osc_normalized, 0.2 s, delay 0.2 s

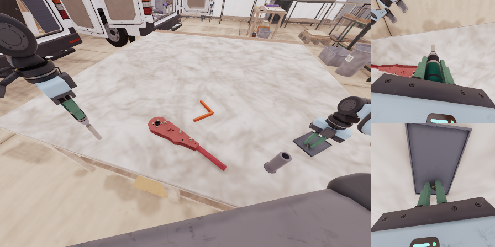R 403 -645 21, -9 16 -98, -85 -52 -1, 14. L 541 279 247, 0 0 -100, 74 68 0, 30. Base. Head -10 49. Camera 200 -13 523, 64 -11 -76, -17 -98 0

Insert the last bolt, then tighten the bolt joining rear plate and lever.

[0.001, 0.000, 0.056, 0.000, 0.000, 0.000, 0.99, 0.000, 0.000, 0.000, 0.000, 0.000, 0.000, 1.00, 0.000, 0.000, 0.000, 0.000, 0.000]
